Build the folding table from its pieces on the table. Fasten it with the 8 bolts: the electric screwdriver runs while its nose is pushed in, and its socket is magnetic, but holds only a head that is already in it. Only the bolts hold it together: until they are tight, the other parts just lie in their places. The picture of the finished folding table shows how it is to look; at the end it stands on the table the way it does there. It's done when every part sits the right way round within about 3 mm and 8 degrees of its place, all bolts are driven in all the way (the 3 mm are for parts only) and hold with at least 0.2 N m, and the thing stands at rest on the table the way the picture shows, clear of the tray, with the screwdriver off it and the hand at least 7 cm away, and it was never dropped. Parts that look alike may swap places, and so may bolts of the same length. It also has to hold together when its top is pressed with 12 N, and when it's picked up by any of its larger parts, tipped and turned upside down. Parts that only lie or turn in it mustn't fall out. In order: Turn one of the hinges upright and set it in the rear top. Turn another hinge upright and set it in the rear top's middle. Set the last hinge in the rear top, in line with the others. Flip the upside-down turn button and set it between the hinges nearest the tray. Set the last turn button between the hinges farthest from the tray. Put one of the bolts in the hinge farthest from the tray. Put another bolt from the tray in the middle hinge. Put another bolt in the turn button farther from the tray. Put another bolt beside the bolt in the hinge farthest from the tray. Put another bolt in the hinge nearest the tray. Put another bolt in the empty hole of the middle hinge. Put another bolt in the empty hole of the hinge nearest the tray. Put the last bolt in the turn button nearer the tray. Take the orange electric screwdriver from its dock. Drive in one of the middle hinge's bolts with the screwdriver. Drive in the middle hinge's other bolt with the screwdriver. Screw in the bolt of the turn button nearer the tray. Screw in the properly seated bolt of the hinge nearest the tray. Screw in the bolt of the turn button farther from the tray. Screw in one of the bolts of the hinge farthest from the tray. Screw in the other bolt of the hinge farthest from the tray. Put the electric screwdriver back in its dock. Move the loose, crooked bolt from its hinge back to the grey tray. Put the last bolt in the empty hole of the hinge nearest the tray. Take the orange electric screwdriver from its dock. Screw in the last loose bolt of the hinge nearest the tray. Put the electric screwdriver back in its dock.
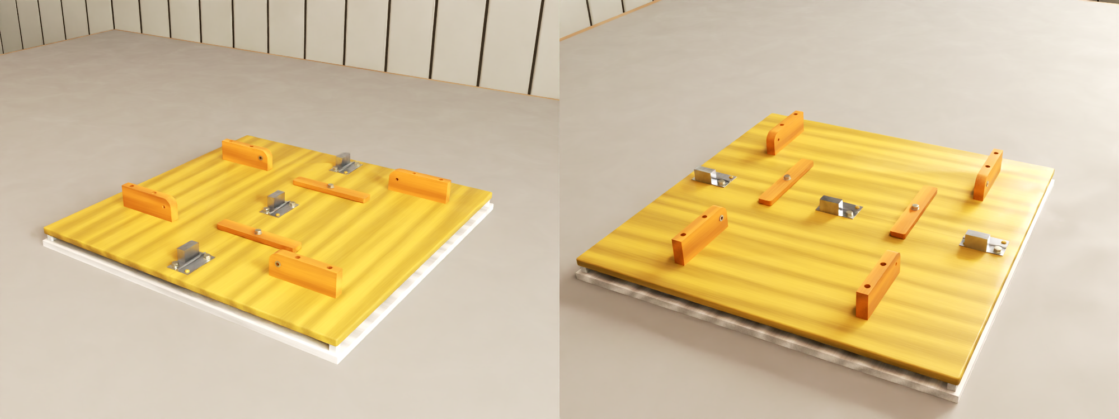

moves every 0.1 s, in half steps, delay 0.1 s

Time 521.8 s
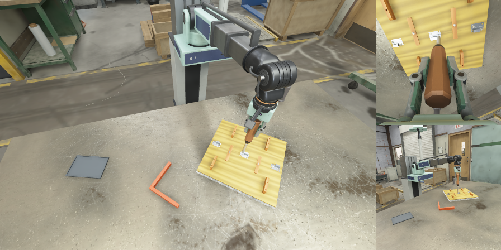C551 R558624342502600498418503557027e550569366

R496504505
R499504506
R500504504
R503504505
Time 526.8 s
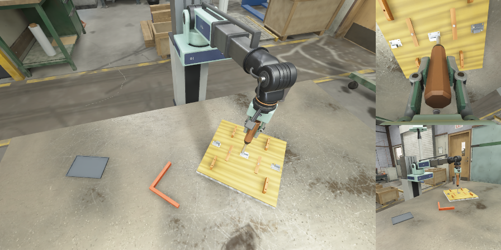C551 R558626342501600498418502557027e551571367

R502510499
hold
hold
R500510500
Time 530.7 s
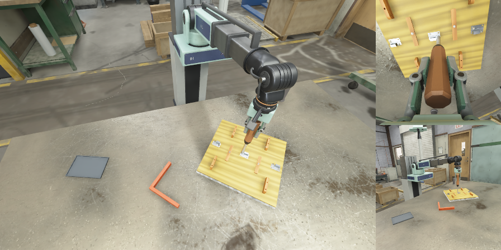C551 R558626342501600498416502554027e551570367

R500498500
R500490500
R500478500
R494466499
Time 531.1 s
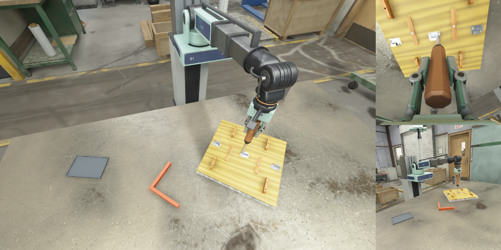C551 R558625342501600498416502554027e551570367

R483456499
R464464499500502500500
R443478501500504500500
R432492501500506500500
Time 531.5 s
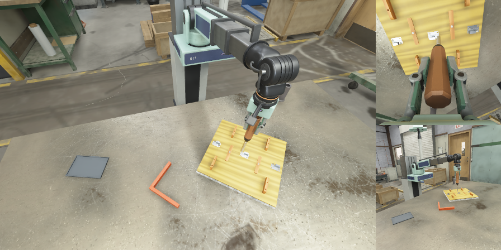C551 R555619342501600498416502554027e547565367

R436502501
R451508501498504501500
R471510500
R486508500
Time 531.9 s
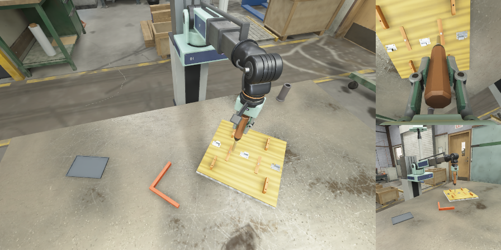C551 R545620342501600498417502556027e539566367

hold
hold
hold
hold
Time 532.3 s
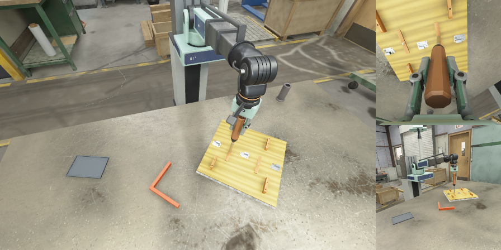C551 R544621342500600497418502557027e539566368

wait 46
R501502502
R502506503
R502508503
R501508502
R500508500
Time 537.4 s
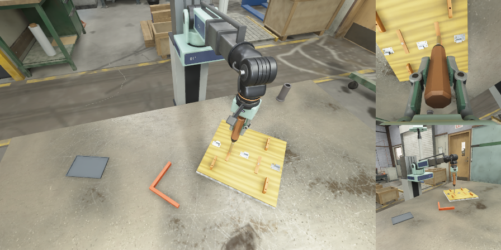C551 R544622342500600497418502557027e539567368

hold
hold
R500502500
R500500500
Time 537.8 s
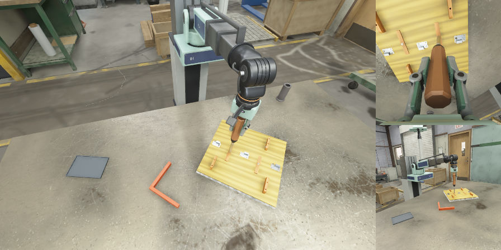C551 R544622342500600497418502556027e539568368

hold
hold
hold
R500502500
R500506500
R500508500
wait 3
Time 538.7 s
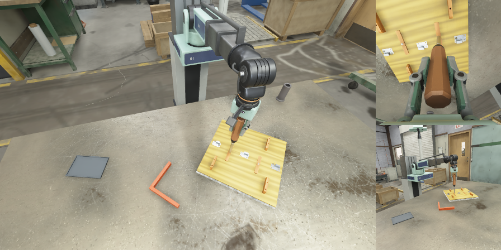C551 R544623342500600497418502556027e539568368

hold
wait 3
R500506500
R502508499
hold
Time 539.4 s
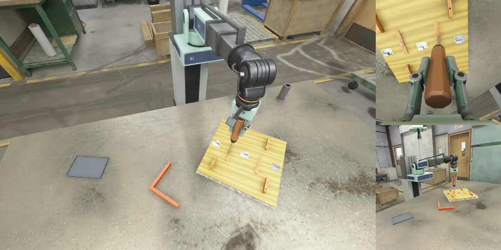C551 R544623342500600497418502557027e539568368

R500508500
hold
R497508499
R499510498
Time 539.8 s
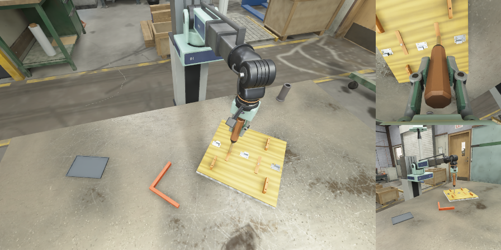C551 R544624342500600497418502556027e539569368

hold
R501508497
R502508496
hold
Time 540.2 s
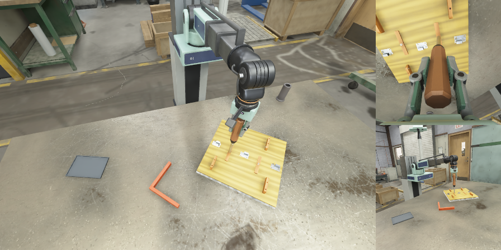C551 R544624342500600497417502556027e539569368

R502508499
R500510500
hold
hold
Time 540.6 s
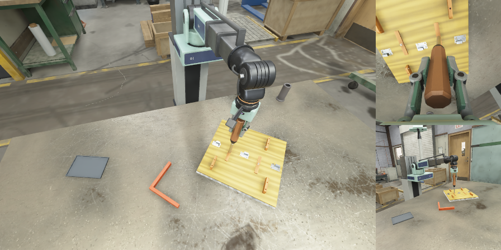C551 R544624342500600497417502556027e539569368

hold
hold
hold
R500510500
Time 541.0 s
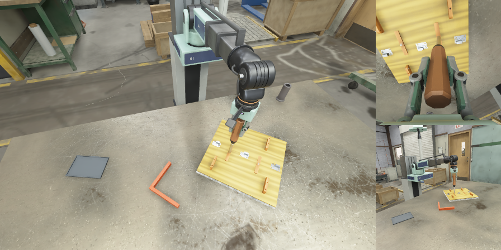C551 R544624342500600497417502556027e539569368

hold
hold
hold
R501510497
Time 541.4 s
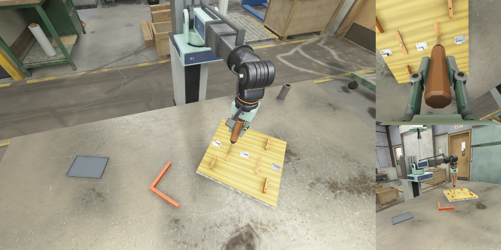C551 R544624342500600497417502556027e539569368

hold
hold
hold
hold
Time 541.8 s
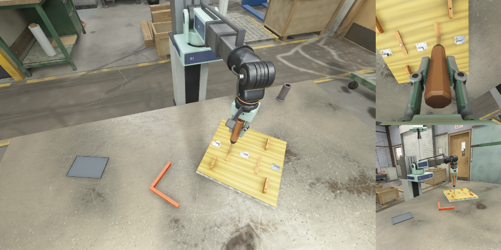C551 R544625342500600497417502556027e539570368

hold
R500510500
hold
hold
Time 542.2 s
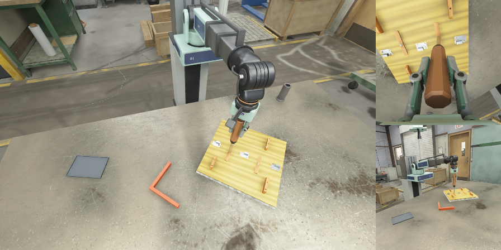C551 R544625342500600497417502556027e539570368

hold
hold
hold
R501510497
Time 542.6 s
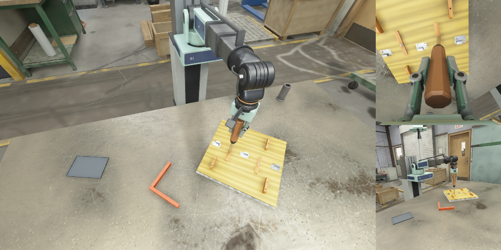C551 R544625342500600497417502556027e539570368

hold
hold
hold
R500510500
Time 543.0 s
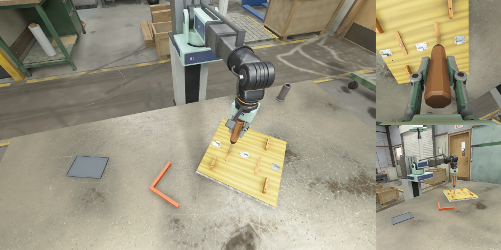C551 R544625342500600497417502556027e539570367

hold
hold
hold
hold
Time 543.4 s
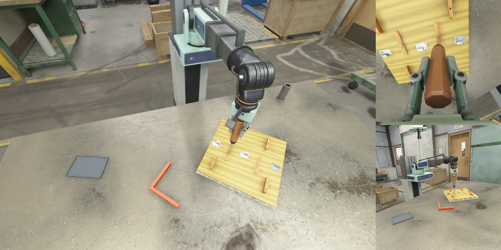C551 R544625342500600497417502556027e539570368

hold
R502510499
hold
hold
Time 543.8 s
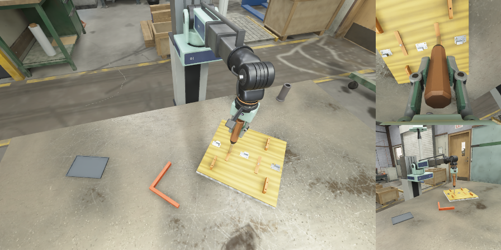C551 R544625342500600497417502556027e539570368

hold
hold
hold
hold
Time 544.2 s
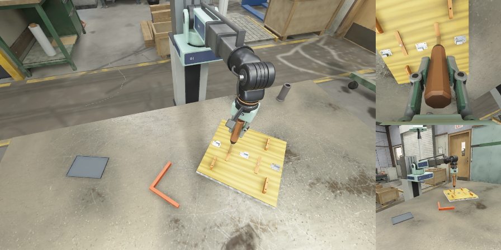C551 R544625342500600497417502556027e539570368

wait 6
R499508498500498500500
R499504498500494500500
R499502498
R499500498500494500500
R499500498
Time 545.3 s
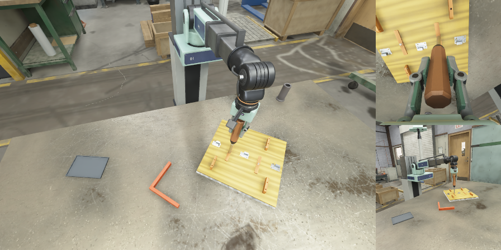C551 R544625342500600497416502554027e539570367

hold
R500500500
R500496500
R500488500
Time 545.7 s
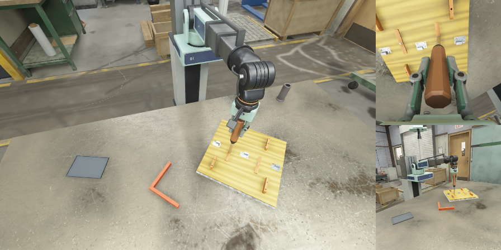C551 R544624342500600498415502553027e539569367

R500478500
R497468502
R493460507500502500500
R482470516
